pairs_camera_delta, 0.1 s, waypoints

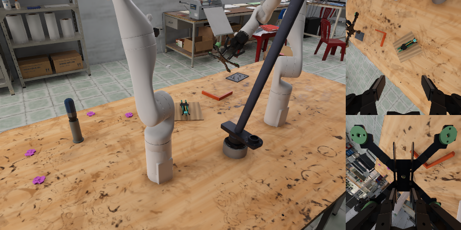R 313 -347 1420, -65 76 -6, 75 65 6, 32. L -100 -273 1111, 39 64 66, -36 77 -53, 74. Camera 1433, 0 -86 -52

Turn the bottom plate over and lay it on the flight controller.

R: position x=-42 y=+2 z=-32 rotation rx=-9.5 ry=+4.2 rz=+3.7 grip=-10 | L: position x=+10 y=-3 z=+11 rotation rx=+0.5 ry=-1.7 rz=-15.6 grip=-3
